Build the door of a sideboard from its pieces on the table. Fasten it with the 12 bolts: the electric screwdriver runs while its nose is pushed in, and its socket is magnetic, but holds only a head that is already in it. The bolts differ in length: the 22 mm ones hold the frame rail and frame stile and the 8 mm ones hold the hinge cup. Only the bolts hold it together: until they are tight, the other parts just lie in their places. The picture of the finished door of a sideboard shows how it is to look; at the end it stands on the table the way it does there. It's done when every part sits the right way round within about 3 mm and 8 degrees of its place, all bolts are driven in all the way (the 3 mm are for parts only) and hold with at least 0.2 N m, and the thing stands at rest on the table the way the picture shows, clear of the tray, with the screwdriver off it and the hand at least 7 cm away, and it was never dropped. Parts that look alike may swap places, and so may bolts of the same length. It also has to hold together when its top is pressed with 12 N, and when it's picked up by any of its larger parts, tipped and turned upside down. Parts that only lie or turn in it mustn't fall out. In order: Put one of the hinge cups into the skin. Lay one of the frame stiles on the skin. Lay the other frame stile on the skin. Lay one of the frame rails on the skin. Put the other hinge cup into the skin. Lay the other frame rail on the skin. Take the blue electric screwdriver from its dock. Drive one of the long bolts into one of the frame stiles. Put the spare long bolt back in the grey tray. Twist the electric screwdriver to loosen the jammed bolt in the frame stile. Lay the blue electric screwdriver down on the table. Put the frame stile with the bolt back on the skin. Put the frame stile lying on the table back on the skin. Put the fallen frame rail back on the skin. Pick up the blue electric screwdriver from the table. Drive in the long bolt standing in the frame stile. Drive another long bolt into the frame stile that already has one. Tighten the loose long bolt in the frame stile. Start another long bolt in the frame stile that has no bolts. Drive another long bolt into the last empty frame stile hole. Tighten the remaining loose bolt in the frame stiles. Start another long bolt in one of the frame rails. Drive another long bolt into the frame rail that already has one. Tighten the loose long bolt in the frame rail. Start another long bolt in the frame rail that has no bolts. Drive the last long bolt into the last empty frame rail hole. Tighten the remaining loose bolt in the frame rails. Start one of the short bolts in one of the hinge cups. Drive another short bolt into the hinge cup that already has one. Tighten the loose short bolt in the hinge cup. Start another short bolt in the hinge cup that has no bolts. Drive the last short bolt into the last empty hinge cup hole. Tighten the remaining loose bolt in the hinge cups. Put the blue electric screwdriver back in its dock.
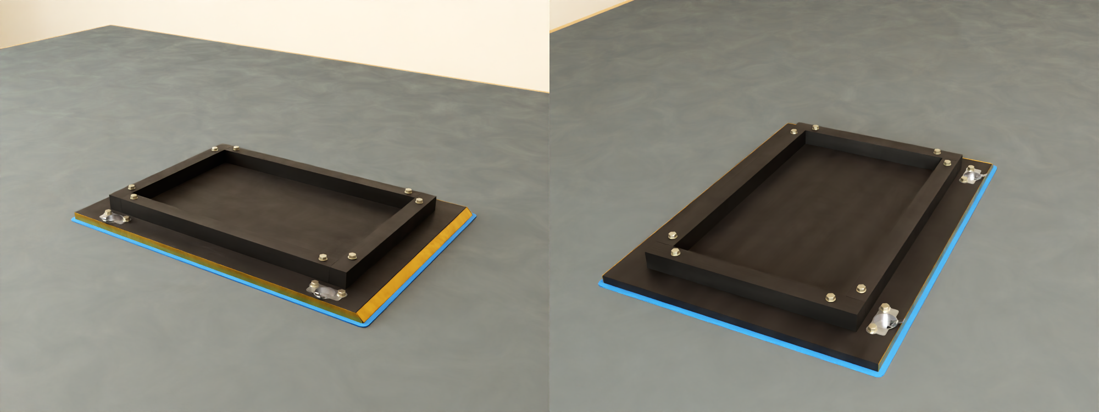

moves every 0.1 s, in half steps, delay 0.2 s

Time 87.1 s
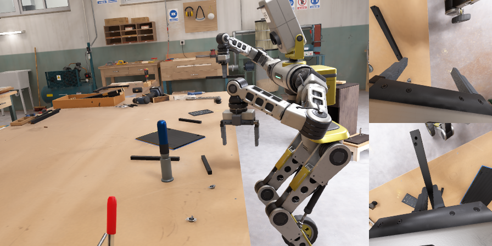C515 R559559728500600500467500406014e615536756 L545597541501600500592499461110e601572504

R500494497501494502500 L517500480500494500500 B500500471
R500496497501494502500 L517500480500494500500e526496491 B500500477
R500494497502494499500 L517500480500494500500 B500500484
R495494494502494499500 L517500480500494500500 B500500491
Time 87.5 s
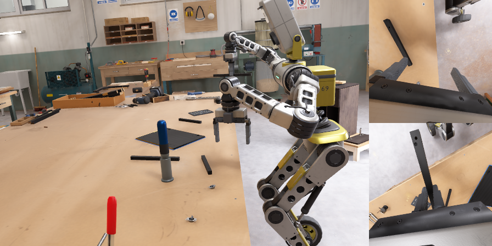C515 R570558734500600500462500408014e629536757 L540597546501600500590499456110e592571506

R485498489500494500500e485490497 L519500479500494500500
R480500486500494500500 L517500480500494500500
R482500489e482496500 L512500487e525472486
R490498495500498500500e483512502 L508500493e518466490
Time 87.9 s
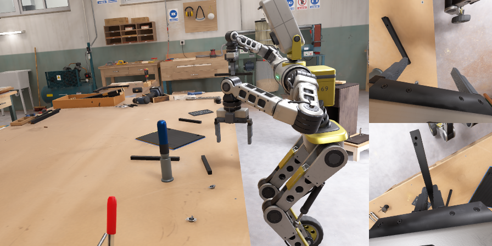C515 R570557734500600500464500407014e632534757 L542597544500600500591500458110e595567504

L503500497
hold
hold
hold
